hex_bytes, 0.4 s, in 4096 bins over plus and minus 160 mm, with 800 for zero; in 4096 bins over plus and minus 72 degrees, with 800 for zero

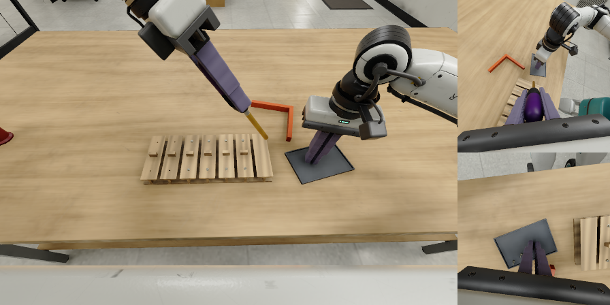R 214 395 263, 0 100 0, -97 0 23, 6. L 12 209 261, 55 84 0, 44 -29 -85, 31. Base. Camera 413, 0 82 58, 100 0 0

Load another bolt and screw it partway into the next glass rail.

7FF7FF7E7800800800E92800800800800800800FFF800800800
